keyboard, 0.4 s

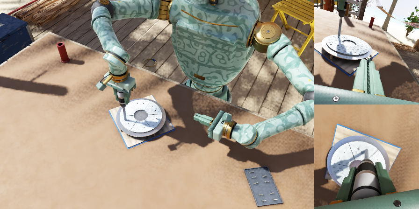R -138 804 744, 0 100 0, -87 0 50, 33. L 162 860 696, -82 16 56, 56 -4 83, 2. Base. Camera 976, 0 75 66, 100 0 0

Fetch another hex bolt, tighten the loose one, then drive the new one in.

R> w1 x10 L> a11 r4 w8 i1 e1 j4
